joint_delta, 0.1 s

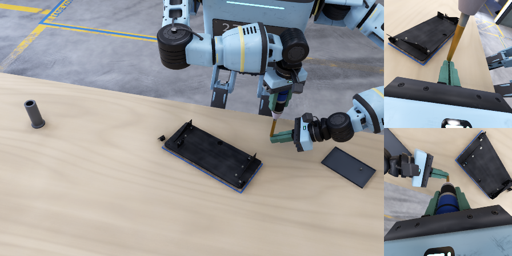R joints 107 -6 -87 98 -93 95 -110, 332 119 213, -1 -1 -100, 56 -83 0, 35. L joints 73 64 -95 116 133 -26 88, 331 132 59, 0 -88 -48, -100 0 0, 2. Torso joints 447. Base. Camera 1185 43 959, -67 -15 -72, -23 97 1

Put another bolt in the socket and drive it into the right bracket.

R496500495503496497502490 L500500500500500500500501 B500500500
